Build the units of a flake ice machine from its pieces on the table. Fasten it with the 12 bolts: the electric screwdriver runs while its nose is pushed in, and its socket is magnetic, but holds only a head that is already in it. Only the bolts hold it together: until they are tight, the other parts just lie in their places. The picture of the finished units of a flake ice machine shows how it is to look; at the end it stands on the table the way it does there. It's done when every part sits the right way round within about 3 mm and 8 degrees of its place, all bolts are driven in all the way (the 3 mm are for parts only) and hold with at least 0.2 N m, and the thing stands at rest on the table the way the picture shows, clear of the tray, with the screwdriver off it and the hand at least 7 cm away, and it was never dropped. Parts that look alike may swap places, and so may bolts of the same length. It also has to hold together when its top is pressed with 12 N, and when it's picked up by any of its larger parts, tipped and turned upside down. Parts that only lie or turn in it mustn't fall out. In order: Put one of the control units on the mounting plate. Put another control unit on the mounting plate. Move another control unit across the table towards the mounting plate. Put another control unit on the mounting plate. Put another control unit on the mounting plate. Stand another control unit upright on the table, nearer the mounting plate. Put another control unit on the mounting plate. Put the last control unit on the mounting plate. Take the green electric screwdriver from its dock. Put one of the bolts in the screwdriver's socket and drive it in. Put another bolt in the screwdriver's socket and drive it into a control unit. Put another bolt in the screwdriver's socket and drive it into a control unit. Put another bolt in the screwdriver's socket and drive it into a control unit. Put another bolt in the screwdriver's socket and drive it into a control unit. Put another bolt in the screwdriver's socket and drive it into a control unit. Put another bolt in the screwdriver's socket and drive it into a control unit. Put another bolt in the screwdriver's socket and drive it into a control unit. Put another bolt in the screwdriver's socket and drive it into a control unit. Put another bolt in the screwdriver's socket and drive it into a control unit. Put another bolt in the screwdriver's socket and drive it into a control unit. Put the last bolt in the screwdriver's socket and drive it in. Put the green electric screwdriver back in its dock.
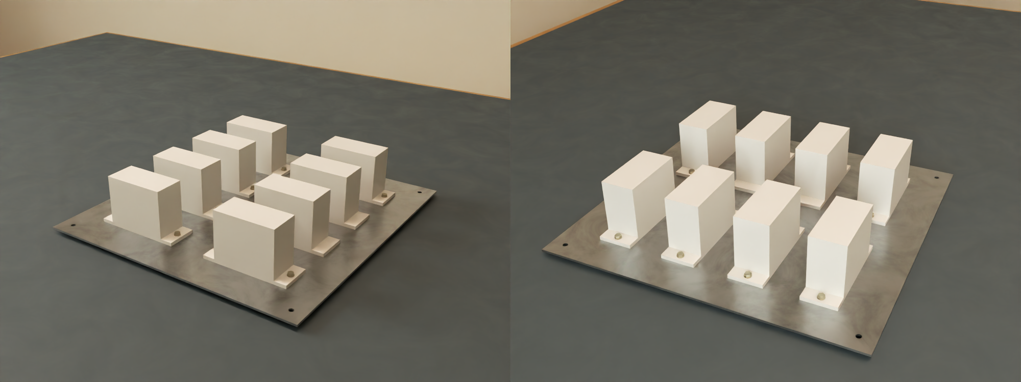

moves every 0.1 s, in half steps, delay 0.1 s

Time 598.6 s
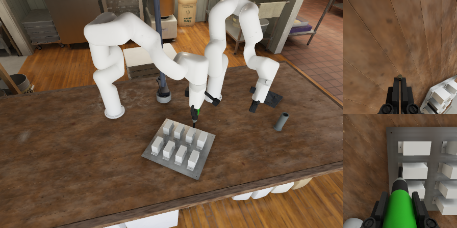C546 R531672421504600498458500409034e432580455 L620701452469582453478445419002e568576506

L448496449477552487500
L448496449477550487500
L448496452477550487500
L448498456476548488500
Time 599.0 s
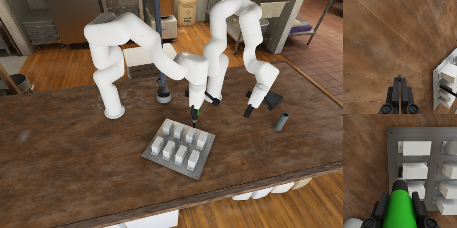C546 R531672421504600498458500409034e432580455 L608701441458579454444438445002e569576505

R500512500 L449496454474546490500
L449496454475546491500
R497512500 L452496454474544490500
R497512500 L450498455474544490500
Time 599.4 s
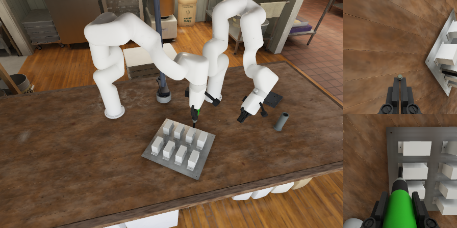C546 R532672421504600498458500409034e432580455 L597700431449574456425437481002e572576502

L450500455473544491500
L450500455469544493500
R498512501 L449498454469546493500
L448496449468546492500
